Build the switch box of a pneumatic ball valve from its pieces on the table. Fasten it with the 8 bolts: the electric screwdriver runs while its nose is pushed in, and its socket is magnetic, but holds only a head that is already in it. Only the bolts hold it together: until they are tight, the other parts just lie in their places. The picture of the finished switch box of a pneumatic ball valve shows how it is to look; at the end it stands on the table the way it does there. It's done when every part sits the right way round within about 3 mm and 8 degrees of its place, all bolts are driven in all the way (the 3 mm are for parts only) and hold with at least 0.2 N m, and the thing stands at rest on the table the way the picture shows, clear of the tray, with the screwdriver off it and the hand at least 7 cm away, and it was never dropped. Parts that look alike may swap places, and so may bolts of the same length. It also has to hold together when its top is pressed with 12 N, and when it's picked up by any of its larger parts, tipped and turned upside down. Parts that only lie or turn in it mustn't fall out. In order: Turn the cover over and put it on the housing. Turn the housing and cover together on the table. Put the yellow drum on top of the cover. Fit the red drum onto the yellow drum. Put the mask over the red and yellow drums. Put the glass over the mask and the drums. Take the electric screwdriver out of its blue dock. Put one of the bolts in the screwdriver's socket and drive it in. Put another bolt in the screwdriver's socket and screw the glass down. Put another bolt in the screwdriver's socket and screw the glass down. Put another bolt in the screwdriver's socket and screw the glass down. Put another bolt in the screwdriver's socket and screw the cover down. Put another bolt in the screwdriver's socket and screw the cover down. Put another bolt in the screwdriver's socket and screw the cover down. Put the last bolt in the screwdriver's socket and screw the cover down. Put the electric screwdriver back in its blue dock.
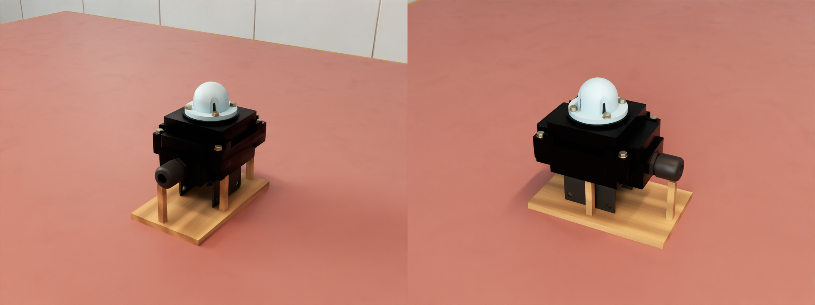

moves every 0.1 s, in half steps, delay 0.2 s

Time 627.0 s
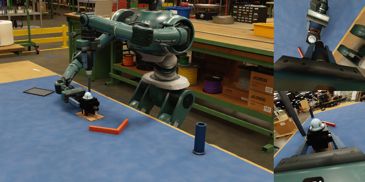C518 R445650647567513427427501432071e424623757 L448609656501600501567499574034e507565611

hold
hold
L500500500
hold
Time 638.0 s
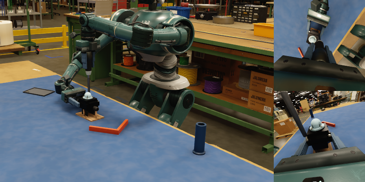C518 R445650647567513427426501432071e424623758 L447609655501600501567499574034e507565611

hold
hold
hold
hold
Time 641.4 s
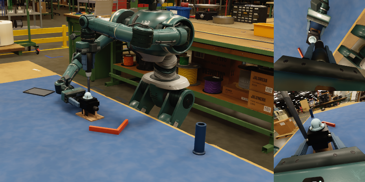C518 R445650647567513427426501432071e424623758 L447611655501600501567499574034e507566610

hold
L502502499
L502506499
L500510500
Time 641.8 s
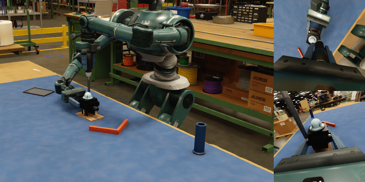C518 R445650647567513427426501432071e424623758 L447611655501600501567499574034e507566610

L500512500
hold
hold
L502510499
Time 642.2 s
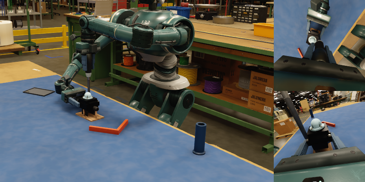C518 R445650647567513427426501432071e424623757 L447612655500600501567499574034e507566610

hold
L502512499
hold
hold
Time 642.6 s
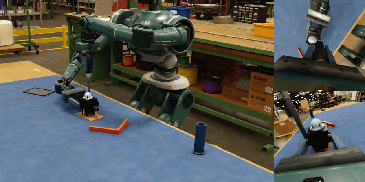C518 R445650647567513427426501432071e424623757 L447612655500600501567499574034e507567610

L502510499
L502512499
hold
hold
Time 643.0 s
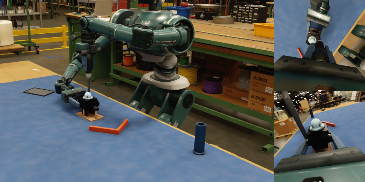C518 R445650647567513427426501432071e424623757 L447612655500600501567499574034e507567610

hold
L502512499
hold
hold
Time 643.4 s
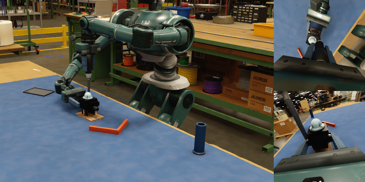C518 R445650647567513427426501432071e424623757 L447613655500600501567499574034e508567610

L502512499
hold
hold
hold
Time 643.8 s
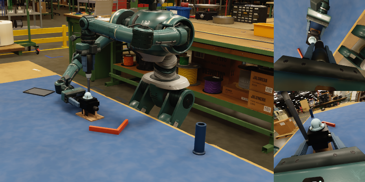C518 R445650647567513427426501432071e424623757 L447613655500600501567499574034e508567610

L502512499
hold
hold
L502512499
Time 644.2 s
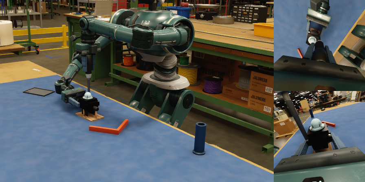C518 R445650647567513427426501432071e424623757 L447613655500600501567499574034e508567610

hold
hold
L502512499
hold
